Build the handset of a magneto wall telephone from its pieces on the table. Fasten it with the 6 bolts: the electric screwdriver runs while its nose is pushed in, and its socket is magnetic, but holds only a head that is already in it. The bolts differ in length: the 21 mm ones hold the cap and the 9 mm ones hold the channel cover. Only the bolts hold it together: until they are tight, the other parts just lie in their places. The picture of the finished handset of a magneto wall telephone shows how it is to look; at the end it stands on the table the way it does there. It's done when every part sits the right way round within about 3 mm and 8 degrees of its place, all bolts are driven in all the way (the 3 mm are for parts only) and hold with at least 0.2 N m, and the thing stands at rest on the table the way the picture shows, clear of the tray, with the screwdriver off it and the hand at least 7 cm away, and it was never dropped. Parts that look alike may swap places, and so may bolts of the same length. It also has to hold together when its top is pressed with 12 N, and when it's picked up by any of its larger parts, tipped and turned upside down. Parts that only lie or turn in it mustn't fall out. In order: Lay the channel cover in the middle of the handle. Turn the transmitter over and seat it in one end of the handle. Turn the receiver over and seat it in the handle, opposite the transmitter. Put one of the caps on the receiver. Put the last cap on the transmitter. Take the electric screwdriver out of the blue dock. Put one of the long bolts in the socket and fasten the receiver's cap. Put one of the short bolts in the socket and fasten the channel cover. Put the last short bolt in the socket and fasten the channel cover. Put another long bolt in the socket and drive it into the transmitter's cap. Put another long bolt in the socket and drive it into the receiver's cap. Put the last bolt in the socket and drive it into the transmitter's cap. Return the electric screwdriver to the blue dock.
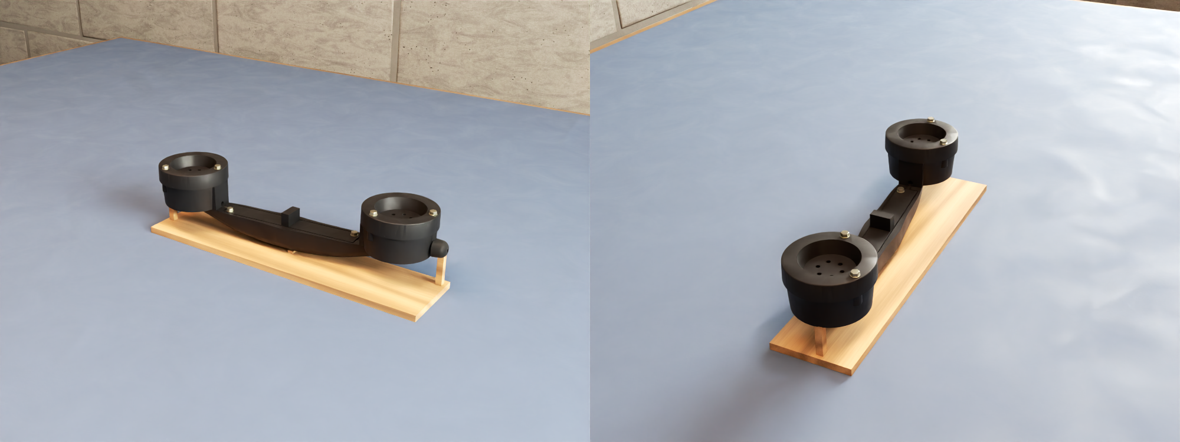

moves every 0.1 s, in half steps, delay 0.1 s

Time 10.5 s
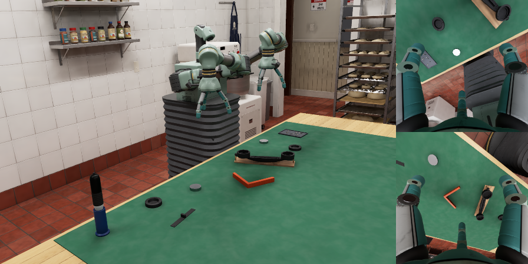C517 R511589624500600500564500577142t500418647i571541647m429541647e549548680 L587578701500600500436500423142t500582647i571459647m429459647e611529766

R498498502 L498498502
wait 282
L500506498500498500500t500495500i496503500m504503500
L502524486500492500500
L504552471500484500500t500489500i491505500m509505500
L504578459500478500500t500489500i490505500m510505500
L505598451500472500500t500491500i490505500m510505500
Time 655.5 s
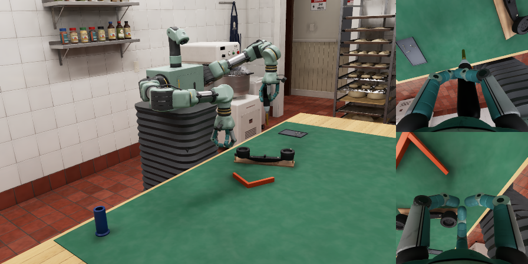C517 R528632629499600500435499576011t500486632i512507633m488507633e465568597 L594599713498600496460495408030t500491637i495483643m459503643e590538785

R578506592500520498500 L511488531
R575508586500520498500
R570510579500518498500 L498494502502498500500
R562508568500516498500
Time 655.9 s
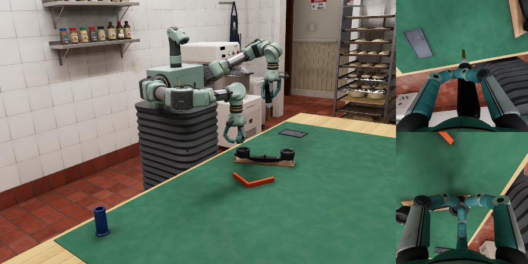C517 R542633644499600500444500583011t500486632i512507633m488507633e484570605 L597598720499600499464498407029t500491637i495483643m459503643e589538790

R553504557500514498500
R539502543500510498500
R522500525
hold
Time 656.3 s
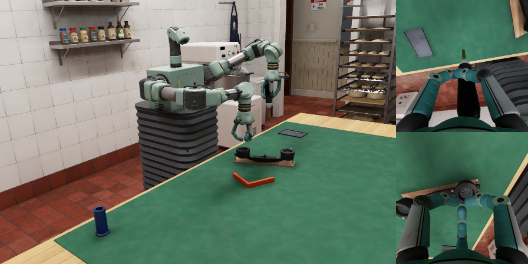C517 R552635654499600500452500587011t500486632i512507633m488507633e495572613 L597597720499600499465499406029t500491637i495483643m459503643e589537790

hold
R496498501
hold
hold
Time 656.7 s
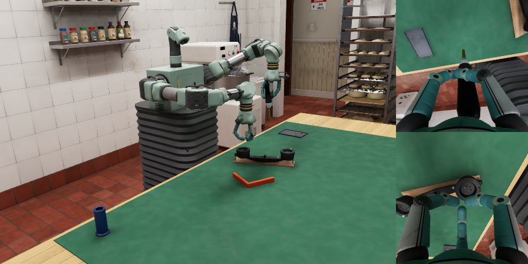C517 R553635656500600500452500588011t500486632i512507633m488507633e497572614 L597597720499600499465499406029t500491637i495483643m459503643e589537790

hold
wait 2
B500502500
B500506500
B500513500
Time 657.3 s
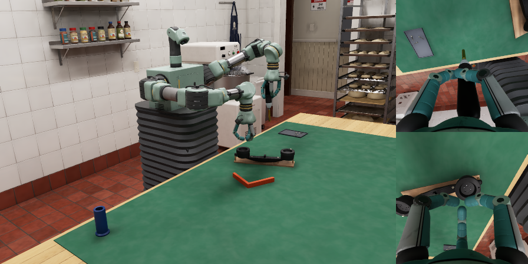C517 R553635656500600500452500588011t500486632i512507633m488507633e497572615 L597597720499600499465499406029t500491637i495483643m459503643e589537790

B500521500
B500528501
B500535501
B500541501
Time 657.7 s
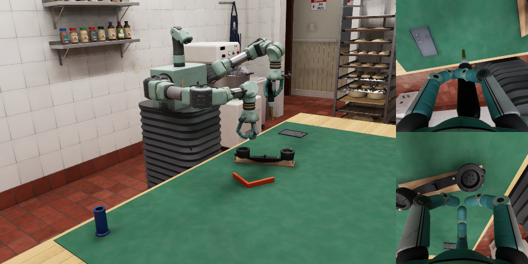C517 R559635663500600500452500588011t500486632i512507633m488507633e502572620 L603597727499600499465499406029t500491637i495483643m459503643e593537796

B500547500
B500551501
B500556501
B500561501
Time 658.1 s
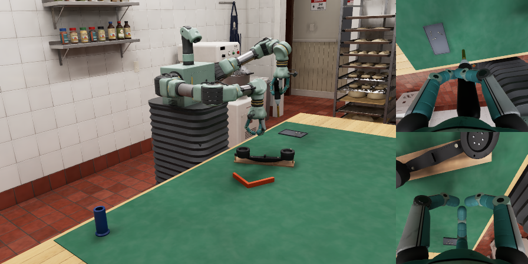C517 R572635678500600500452500588011t500486632i512507633m488507633e513572634 L615597742499600499465499406029t500491637i495483643m459503643e605537810

B500565501
B500568502
B500570502
B500571501
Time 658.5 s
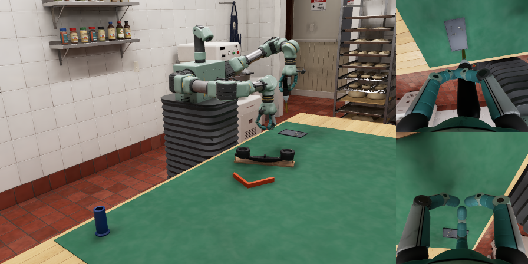C517 R589635698500600500452500587011t500486632i512507633m488507633e530572654 L632597763499600499466499406029t500491637i495483643m459503643e621537830

B500572501
B500572501
B500572502
B500570501
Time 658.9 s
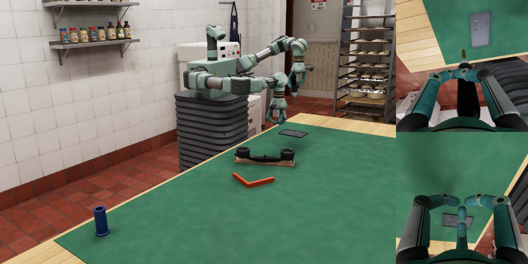C517 R607635721500600500451500587011t500486632i512507633m488507633e549572677 L650597786499600499466499406029t500491637i495483643m459503643e639537853

B501568501
B501565501
B500562502
B500558501
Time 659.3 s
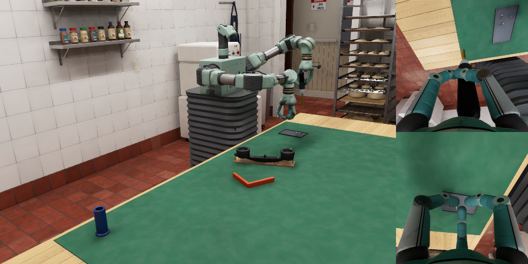C517 R625635742500600500451500587011t500486632i512507633m488507633e567572698 L668597807499600499466499406029t500491637i495483643m459503643e656537874

B500553501
B500548501
B500543501
B500537500
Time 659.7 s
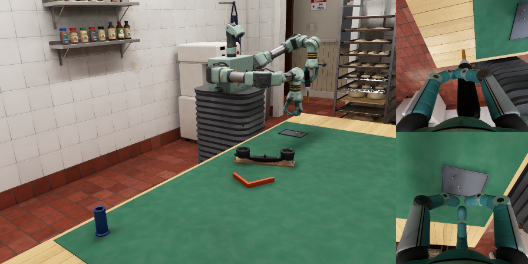C517 R638635759500600500451500587011t500486632i512507633m488507633e581572715 L681597824499600499467499406029t500491637i495483643m459503643e670537892

B500530500
B500522501
B500515501
L493494497 B500509500
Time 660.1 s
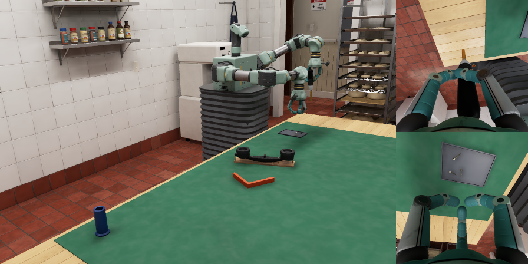C517 R646635768500600500451500587011t500486632i512507633m488507633e589572725 L688597833499600499467499406029t500491637i495483643m459503643e678537902

hold
hold
hold
hold
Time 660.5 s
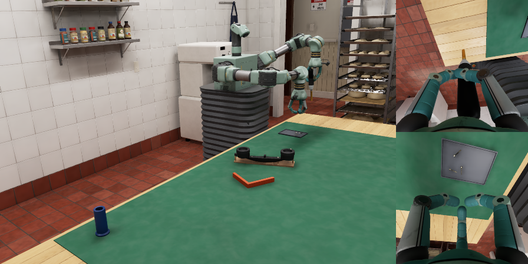C517 R646635769500600500451500587011t500486632i512507633m488507633e590572727 L689597833499600499467499406029t500491637i495483643m459503643e679537904

hold
hold
hold
hold
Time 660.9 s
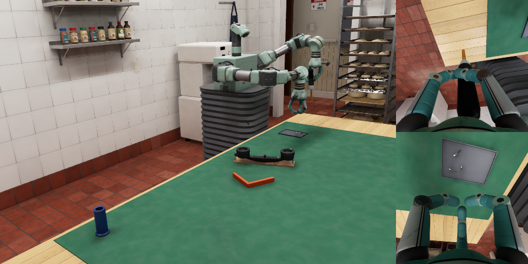C517 R647635769500600500451500587011t500486632i512507633m488507633e591572727 L689597834499600499467499406029t500491637i495483643m459503643e679537904

hold
hold
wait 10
R496502499
R493518495
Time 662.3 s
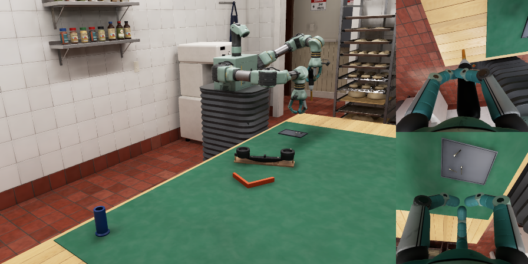C517 R646635769500600500451500587011t500486632i512507633m488507633e591572727 L689597834499600499467499406029t500491637i495483643m459503643e679537904

R490538487
R487562482500502500500
R487578478
R487582480
